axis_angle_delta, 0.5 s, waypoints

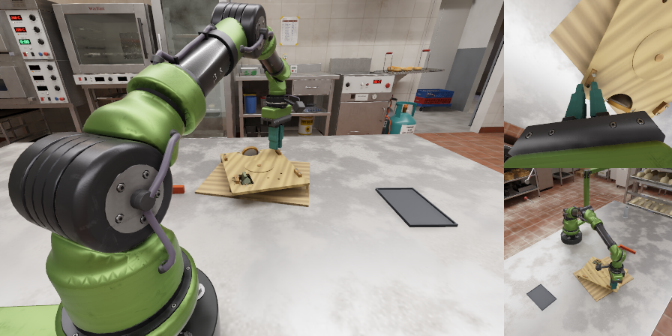R 539 -219 60, 0 0 -100, -73 68 0, 13. Camera -174 -122 314, 90 -2 -43, -3 -100 -1

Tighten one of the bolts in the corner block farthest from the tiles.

position: -0.4 0.2 0.0; rotation: 0.00 0.00 1.00 45.4; gripper: 1.6
